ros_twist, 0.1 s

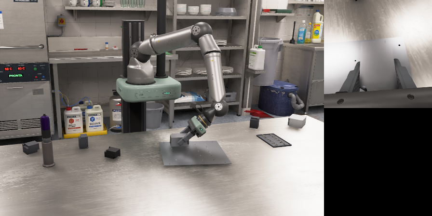R 494 57 42, -17 -75 -65, -98 22 0, 49. Base. Camera 1759 -452 595, -91 30 -29, 31 95 2

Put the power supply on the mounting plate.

twist: {linear: {x: 0.000, y: -0.001, z: -0.015}, angular: {x: 0.00, y: 0.00, z: 0.00}}
gripper: {position: 0.039}
cmd_vel: {linear: {x: 0.000, y: 0.000}, angular: {z: 0.00}}
